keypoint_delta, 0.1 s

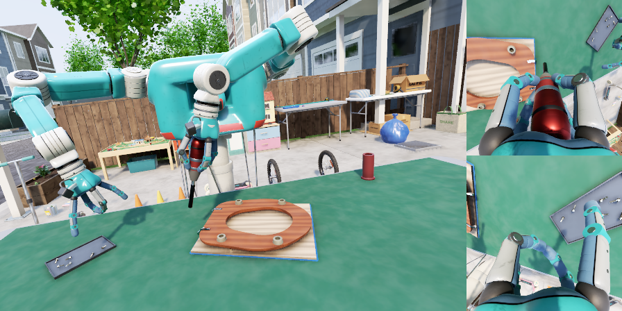R -395 278 610, 28 96 7, -82 20 54, 0, tips 0 -5 110, 78 0 121, 0 6 110, -75 0 122. L -112 170 598, -30 95 2, -80 -25 -54, 28, tips 0 24 122, 18 0 122, 0 -18 123, -24 0 122. Base. Camera 382, -3 25 97, 99 12 0

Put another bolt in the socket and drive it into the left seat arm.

R519494498525488502531489508t500504497i500500500m500492494r500500500 L513494498499496501458487503t501470481i463501472m503537472r541501467 B500500500
